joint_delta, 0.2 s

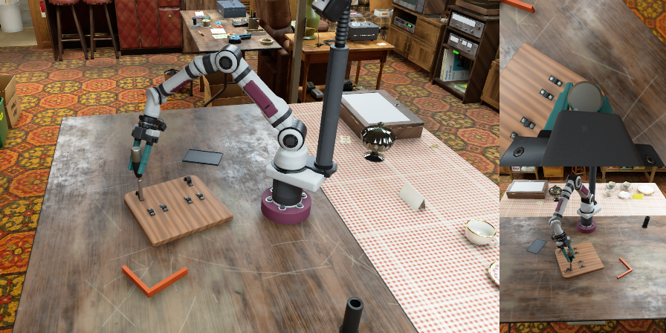R joints 72 38 90 24 58 -112, 258 -426 152, 50 0 -87, -1 -100 0, 32. Camera 1142 506 932, -74 -42 -52, -51 86 3

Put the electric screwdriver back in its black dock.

R499481490478527514468
